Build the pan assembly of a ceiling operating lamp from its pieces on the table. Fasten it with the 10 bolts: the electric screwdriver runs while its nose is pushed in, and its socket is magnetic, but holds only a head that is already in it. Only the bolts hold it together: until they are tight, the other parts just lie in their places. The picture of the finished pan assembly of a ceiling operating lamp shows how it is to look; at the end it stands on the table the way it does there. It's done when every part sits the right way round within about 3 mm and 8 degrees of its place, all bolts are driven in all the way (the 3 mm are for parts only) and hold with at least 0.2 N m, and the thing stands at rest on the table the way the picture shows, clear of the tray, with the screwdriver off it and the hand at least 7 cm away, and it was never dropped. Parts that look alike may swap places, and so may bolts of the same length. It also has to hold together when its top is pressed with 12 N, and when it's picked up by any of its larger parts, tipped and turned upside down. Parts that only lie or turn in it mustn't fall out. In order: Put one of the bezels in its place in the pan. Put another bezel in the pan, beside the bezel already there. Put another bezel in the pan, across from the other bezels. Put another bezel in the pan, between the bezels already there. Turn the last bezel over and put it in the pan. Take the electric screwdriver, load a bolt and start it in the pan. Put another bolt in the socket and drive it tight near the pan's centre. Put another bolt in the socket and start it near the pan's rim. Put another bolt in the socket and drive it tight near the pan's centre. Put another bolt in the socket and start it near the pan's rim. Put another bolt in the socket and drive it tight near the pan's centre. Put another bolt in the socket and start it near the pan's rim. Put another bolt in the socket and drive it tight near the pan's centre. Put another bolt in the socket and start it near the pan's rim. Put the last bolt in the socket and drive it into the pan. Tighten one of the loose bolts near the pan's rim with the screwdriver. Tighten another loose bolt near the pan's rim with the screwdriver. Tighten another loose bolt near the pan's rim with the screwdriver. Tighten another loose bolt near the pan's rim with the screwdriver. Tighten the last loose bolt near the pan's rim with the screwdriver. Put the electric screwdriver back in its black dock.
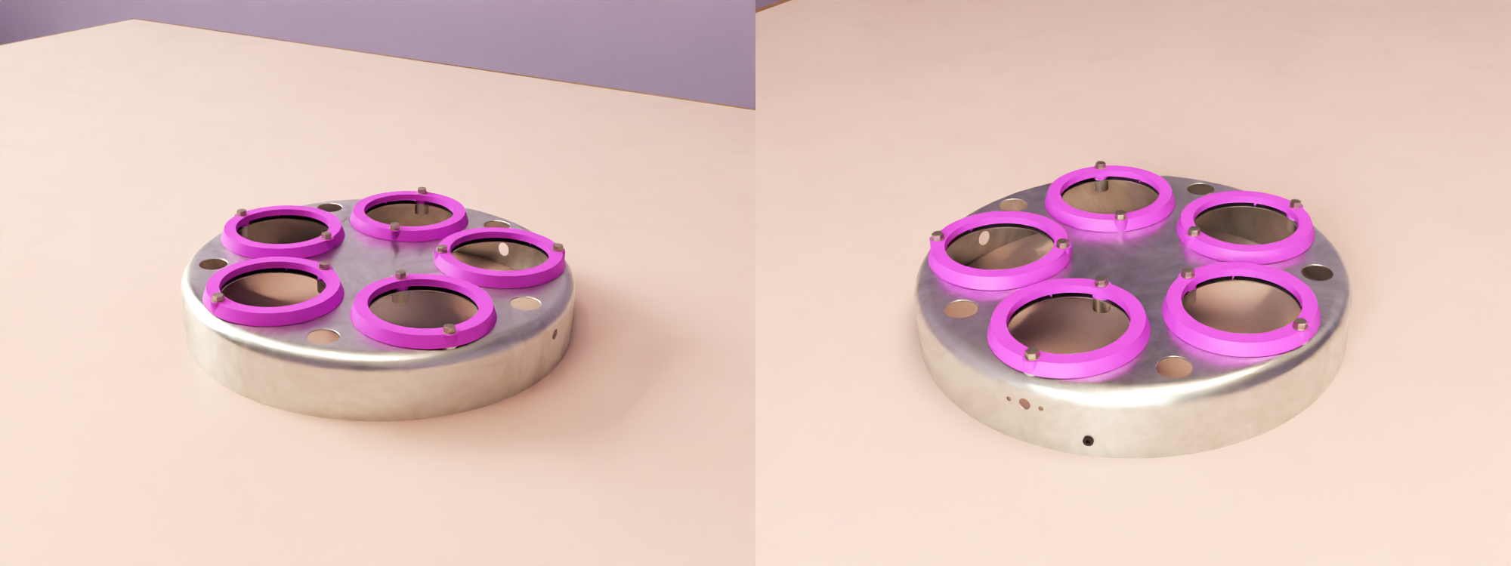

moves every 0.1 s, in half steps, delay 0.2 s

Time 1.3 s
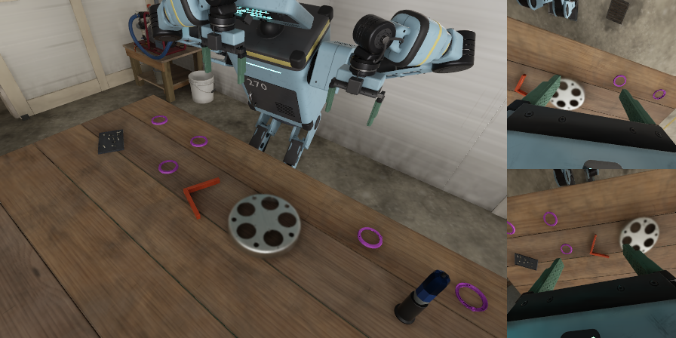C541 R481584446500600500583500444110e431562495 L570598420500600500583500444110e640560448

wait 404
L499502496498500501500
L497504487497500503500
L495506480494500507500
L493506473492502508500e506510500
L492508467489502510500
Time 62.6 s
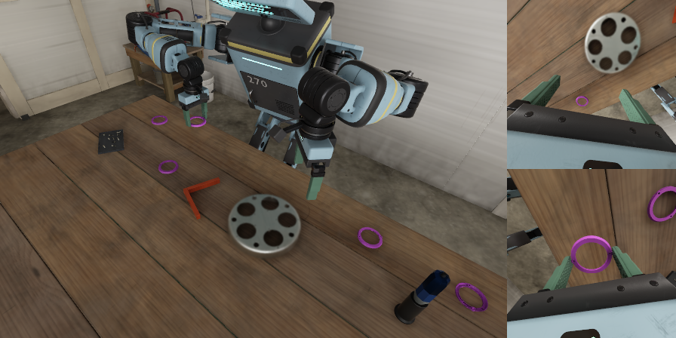C541 R448651492500600500435500424074e391580542 L533609367500600500489500599110e594575410

hold
B500501500
B500504500
B500508500
B500512500
B500516500
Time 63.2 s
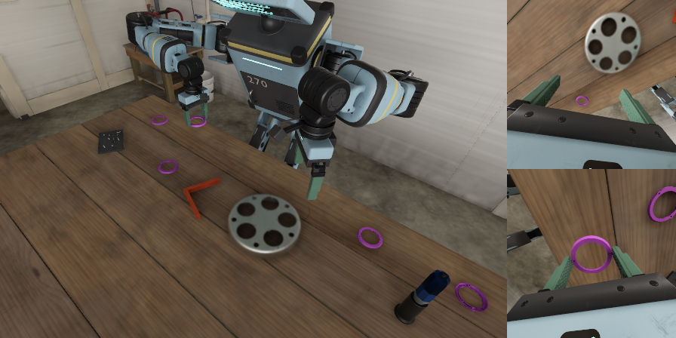C541 R448651491500600500435500424074e392581542 L534609367501600500489500599110e594575410

B500520500
B500523500
B500526500
B500529500
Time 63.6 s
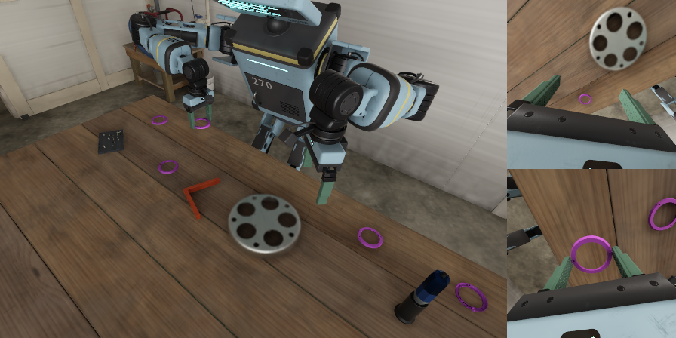C541 R454651488500600500435500424074e397581538 L539609364501600500489500599110e600575406

B500532500
B500534500
B500536500
B500537500
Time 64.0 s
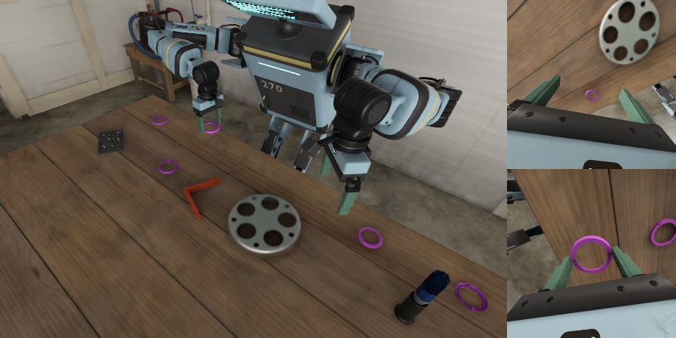C541 R464651481500600500435500424074e407581531 L549609357500600500489500599110e610575399

B500538500
B500539500
B501538500
B501537500
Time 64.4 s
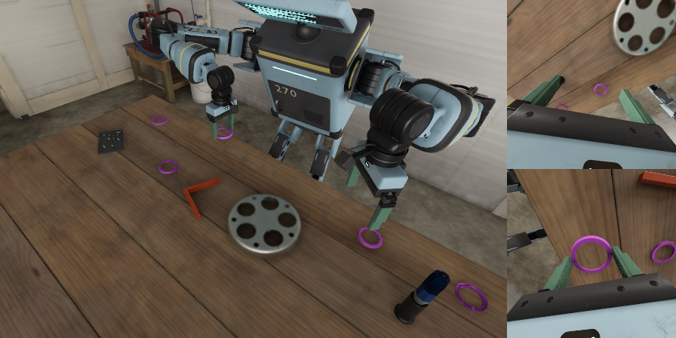C541 R477651472500600500435500424074e421581522 L563609348500600500489500599110e623575390

B500536500
B500535500
B500533500
B500531500
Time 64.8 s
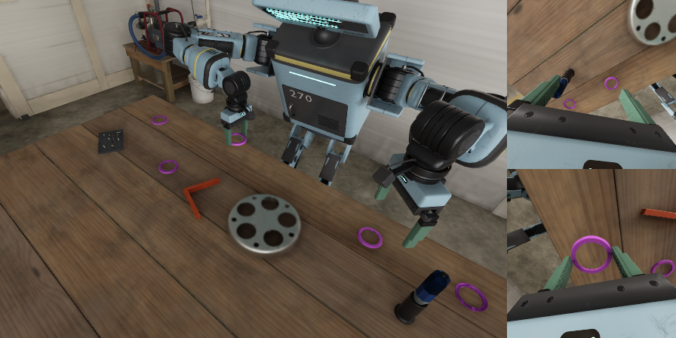C541 R491651462500600500435500424074e434581513 L576609338500600500489500599110e637575381

B500528500
B500525501
B500522501
B500519500
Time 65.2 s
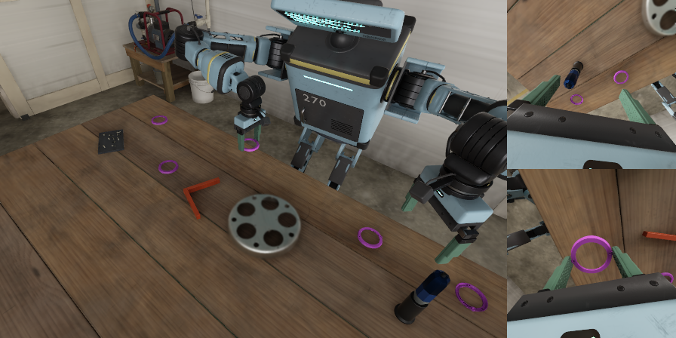C541 R502651455500600500435500424074e446581505 L588609331500600500489500599110e648575373

B500515499
B500510500
B500506500
hold
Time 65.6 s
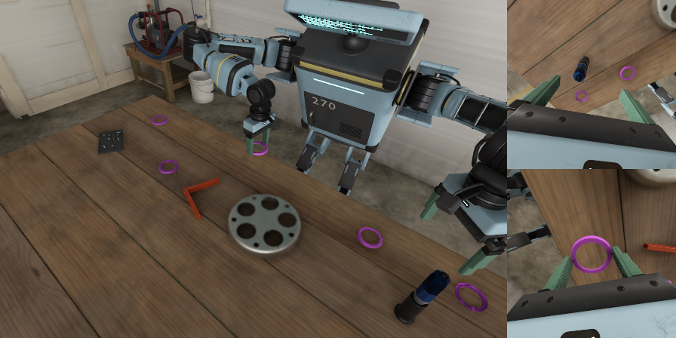C541 R509651450500600500435500424074e453581501 L595609326500600500489500599110e655575369

hold
hold
hold
hold
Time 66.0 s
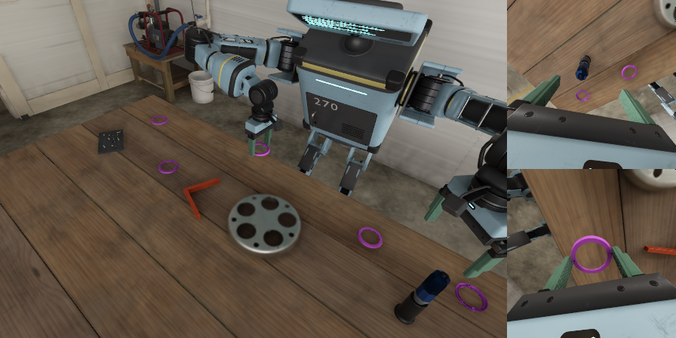C541 R511651449500600500435500424074e454581500 L596609325500600500489500599110e656575368

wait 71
R501500496
R504500486500496500500
R505502472500492500500
R508502454500490500500
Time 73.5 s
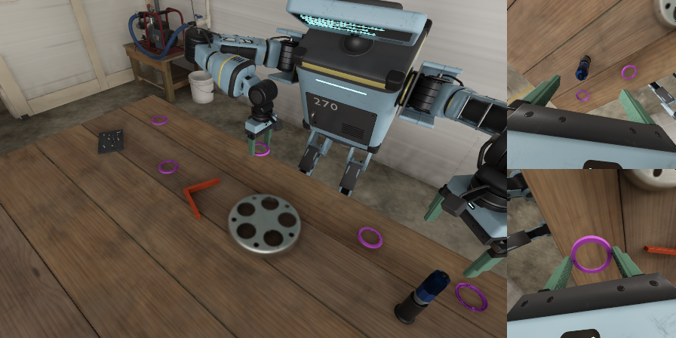C541 R511651449500600500435500424074e454581499 L596609325500600500489500599110e656575368

R510504437500486500500
R514506421500480500500
R515508409500478500500
R518508401498476499500e537502423
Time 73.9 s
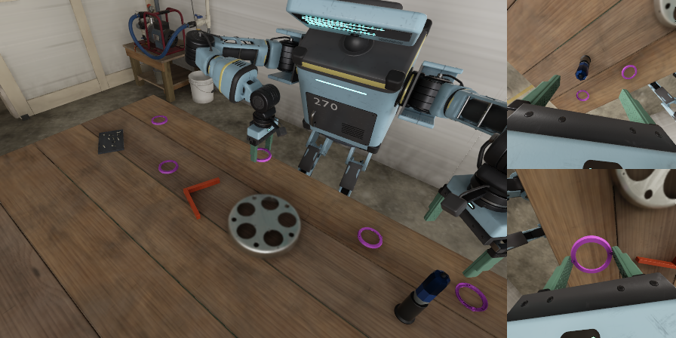C541 R512652440500600500441500419074e456581491 L596609325500600500489500599110e656575368

R519508397498476499500
R519508402498476499500
R517510409498478499500
R513518427498482499500
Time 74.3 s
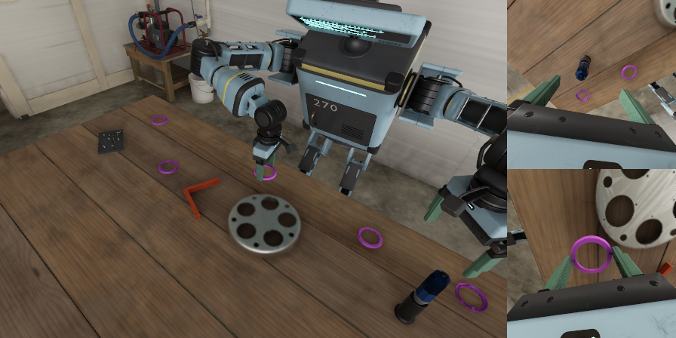C541 R516654419500600501456501410074e464582474 L596609325501600500489500599110e656576368

R508522444498486499500
R506528462499490502500
R504530476
R503530490500498500500
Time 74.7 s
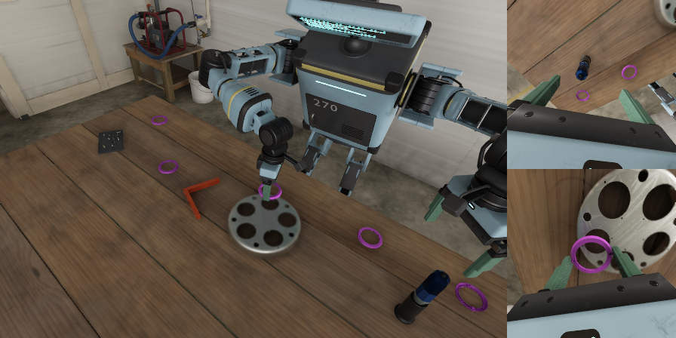C541 R519657402501600500469500405074e472586462 L596609325500600500489500599110e656575368

R501524498
R499516502
R500508500
hold
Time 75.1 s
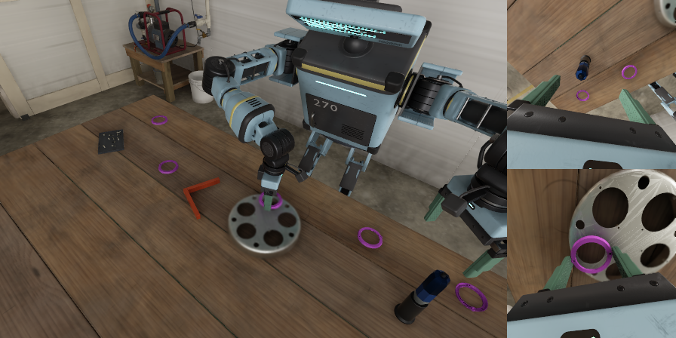C541 R519663399500600500471501404074e475590459 L596609325500600500489500599110e656575368

hold
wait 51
R500502500
R499506502
R499512504
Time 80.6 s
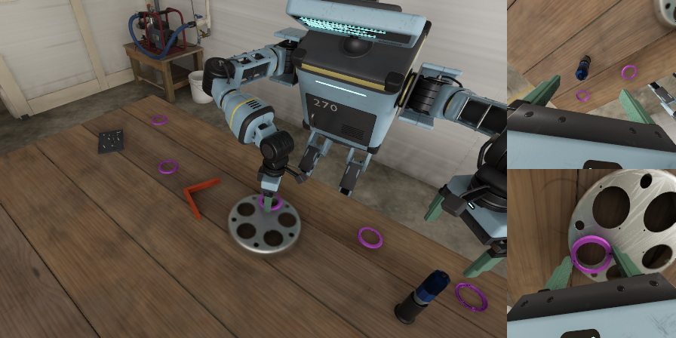C541 R519664399500600500471500404074e475590459 L596609325500600500489500599110e656575368

R499512502
R500510500
R500508500
R500506500
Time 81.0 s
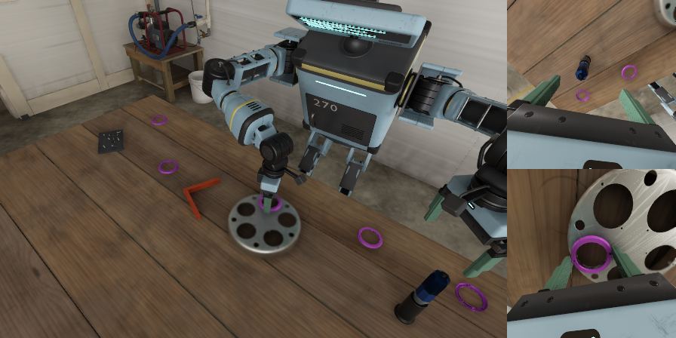C541 R519666400500600500471500404074e475592459 L596609325500600500489500599110e656575368

R500504500
R500502500500500500514
R500502500500500500508
hold
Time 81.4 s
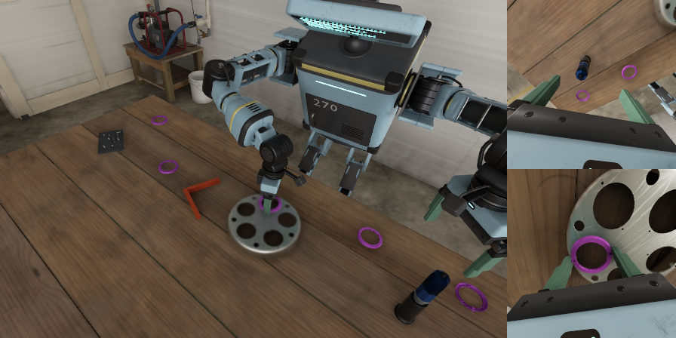C541 R519667400500600500471500404074e475592459 L596609325500600500489500599110e656575368

hold
hold
hold
hold
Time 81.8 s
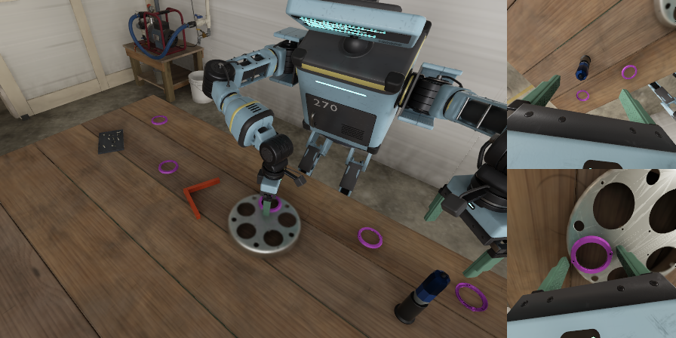C541 R519668400500600500471500404088e475592459 L596609325500600500489500599110e656575368

hold
hold
R500496500
R499488502500500500508
R495478503500502500500
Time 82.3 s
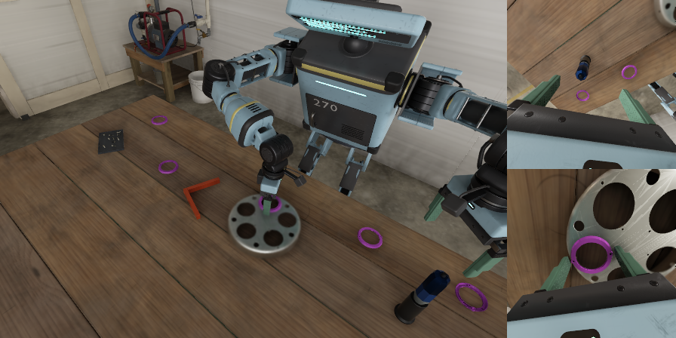C541 R519668400500600500471500404082e475592459 L596609325500600500489500599110e656575368

R490472506500504500500
R478470513500510500500
R461472521500516500500
R442480530500524500500
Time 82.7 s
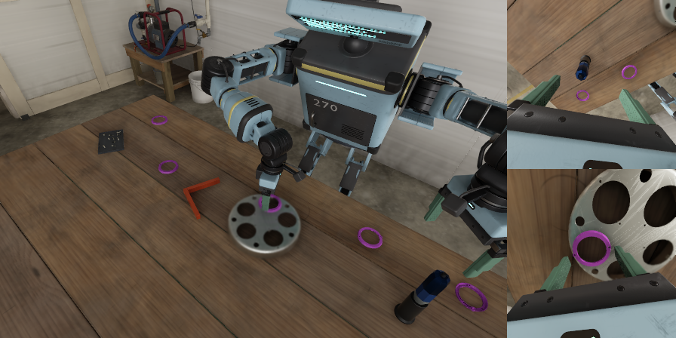C541 R518663401500600500469500405084e474590461 L596609325500600500489500599110e656575368

R428488539500532500500
R416494544500538500500
R409500549500540500500e457492571
R404504549500540500500 Le500500500
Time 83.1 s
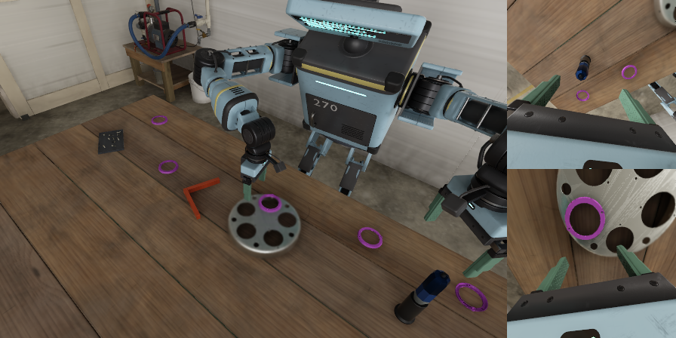C541 R504659408500600499450500413090e466587470 L596609325500600500489500599110e656575368

R407504548500540500500e467500572
R406500544499542502500
R406512552502542501500
R405500546500540500500
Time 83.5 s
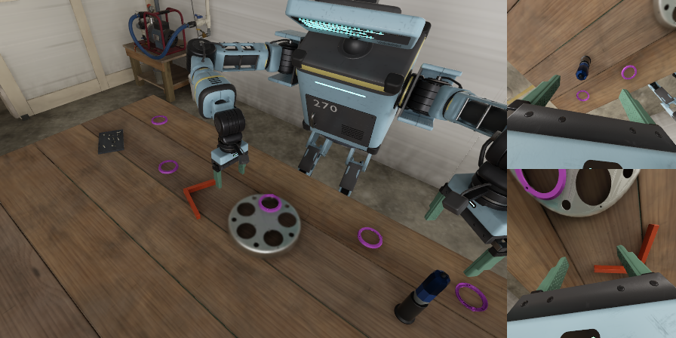C541 R484659418500600499426499432090e457585487 L596609325500600500489500599110e656576368

R406504550502540501500e485502564
R406504550500540500500
R405504548500542500500
R406508550502542501500
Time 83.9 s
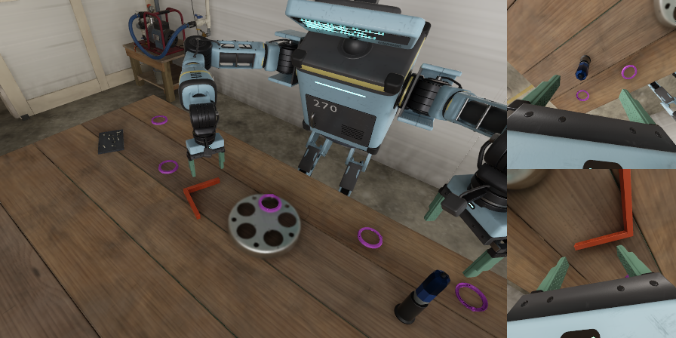C541 R464660429500600499409500458090e453588502 L596608325500600500489500599110e656576368

R407504548499540502500
R409506549499540502500e498500541
R412506545500538500500
R424510538500534500500
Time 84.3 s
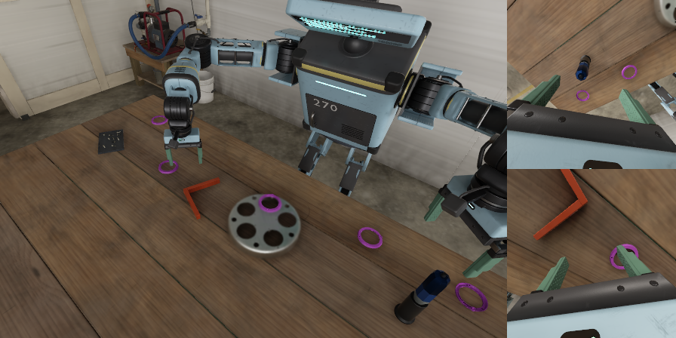C541 R443661440500600499401500488090e451590514 L596609325500600500489500599110e656575368

R439520534500528500500
R457526524499518502500
R471532515499512502500
R485534509
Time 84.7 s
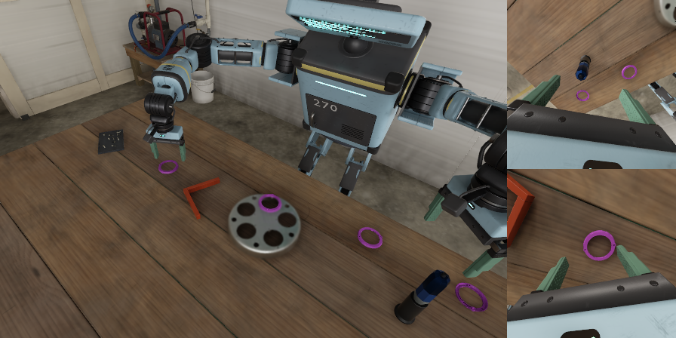C541 R428664448500600499401500512090e451591519 L596609325500600500489500599110e656576368

R495530503500502500500
R498522499
R501514498
hold
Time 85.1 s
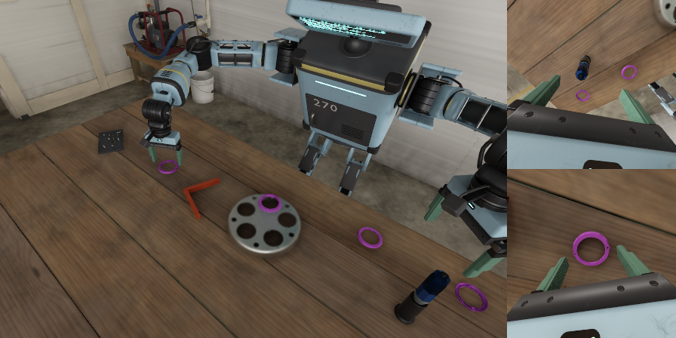C541 R425671450500600499401500516090e451593519 L596609325500600500489500599110e656576368

hold
R500500500
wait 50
R500504500
R499510498502500501500
R499512498
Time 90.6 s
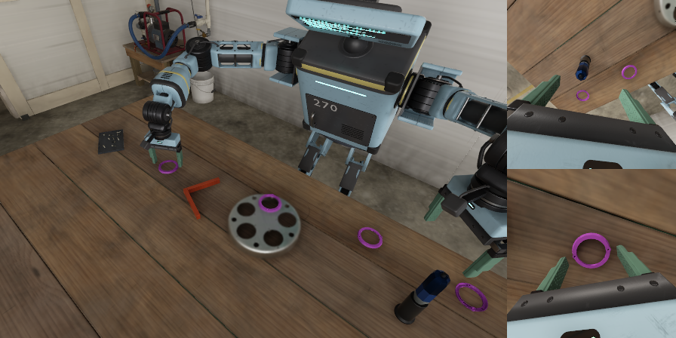C541 R425672449500600499401500516090e451594518 L596609325500600500489500599110e656576368

R501512498
R500510500
R499508502
R499506502
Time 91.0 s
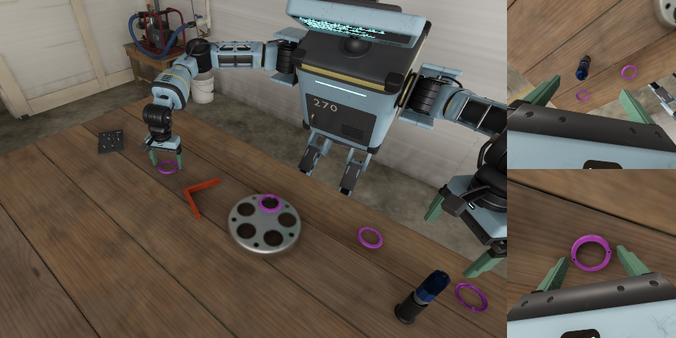C541 R425675449499600500401499515090e451595517 L596609325500600500489500599110e656576368

R500504500500500500475
hold
hold
hold
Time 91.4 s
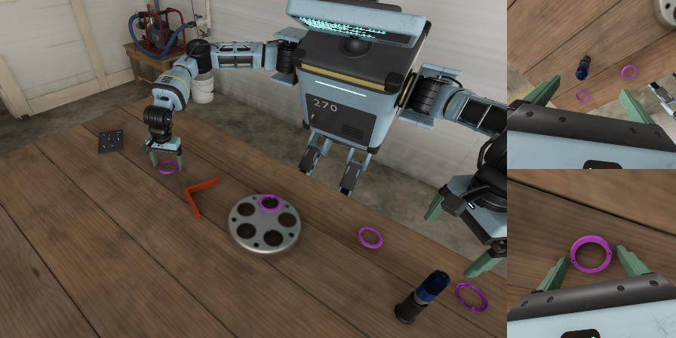C541 R425676449499600500401499516089e451596517 L596609325500600500489500599110e656576368

hold
R500496500 L499500510500496500500
R500488500 L501500521500488500500
R500476500 L501504535500478500500
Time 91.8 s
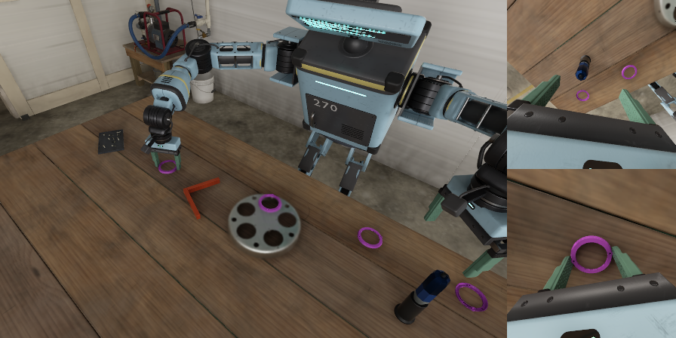C541 R425676449499600500401499515074e451596516 L596609325500600500489500599110e656576368

R502466501500498500500 L499512549500470500500
R509460496500492500500e499478504 L498528562500458500500
R518456486500482500500 L498544570500450500480
R531460477501468498500 L502560571502444501500e537518508
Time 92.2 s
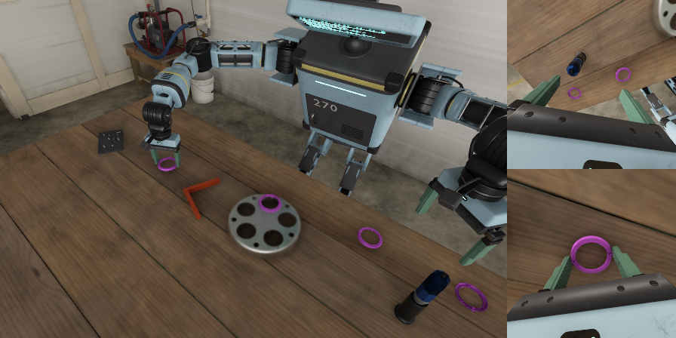C541 R425671449499600500401499515074e451594518 L596610333501600500474501597110e660576369

R544464466501456498500e502486486 L501572566502442501500
R559476455500440500500 L500584562502440501500
R570490452502428501500 L503592561502440501500e525528507
R575486441500420500500 L501584560499440502500
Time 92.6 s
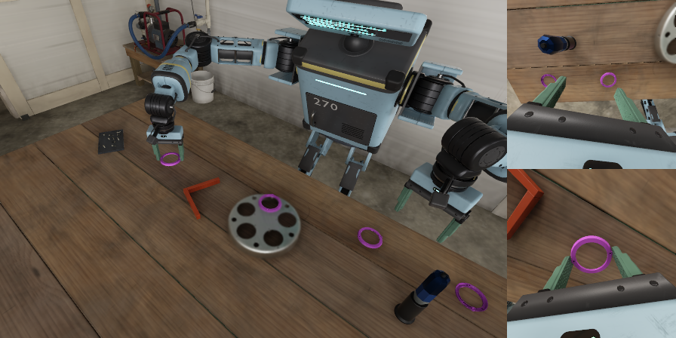C541 R431662444500600499400500492074e451589516 L596622347500600499438501578090e668581370

R580494438500418500500 L500588562500442500500
R580496438498418499500 L499588560500442500500
R580494438499416498500 L499584558500444500500
R582492441500416500500e514492438 L501582552502450501500
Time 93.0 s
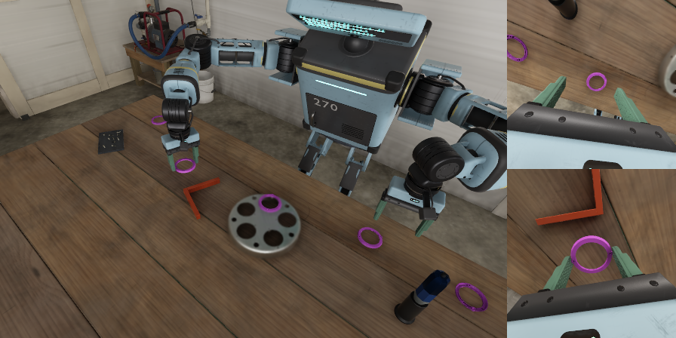C541 R448660432499600500421499439074e452589507 L596642361501600500410501544090e672587371

R582492441500416500500 L501576544502458501500
R580492438500418500500 L501568529500470500500
R580494440500418500500 L499560520500482500500
R580490440498416499500 L497546510499490502500
